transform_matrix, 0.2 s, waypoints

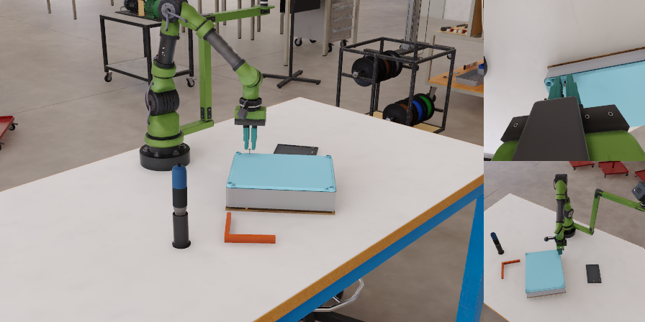R 282 122 106, 0 0 -100, 78 63 0, 11. Camera 1523 -1155 803, -65 65 -39, 71 71 0
matrix: -0.627 0.779 -0.003 0.282 0.779 0.627 -0.002 0.122 0.000 -0.004 -1.000 0.106; gripper: 0.011

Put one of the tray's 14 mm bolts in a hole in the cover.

matrix: -0.627 0.779 0.005 0.283 0.779 0.627 0.002 0.121 -0.001 0.006 -1.000 0.106; gripper: 0.010
